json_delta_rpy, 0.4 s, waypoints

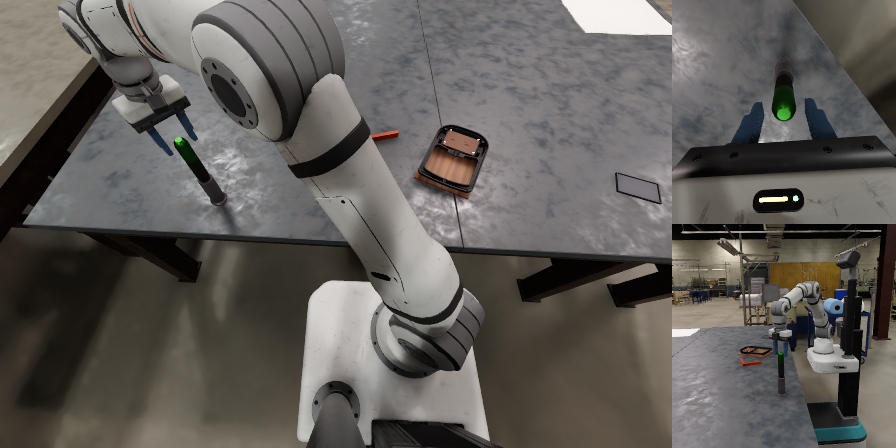R 414 514 225, -1 0 -100, -76 66 0, 50. Base. Camera -11 153 658, 48 2 -88, 4 -100 0

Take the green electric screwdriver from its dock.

{"arm": {"position": {"x": 0.0, "y": -0.2, "z": -41.4}, "rotation": {"roll": 0.2, "pitch": 0.0, "yaw": -0.1}}}
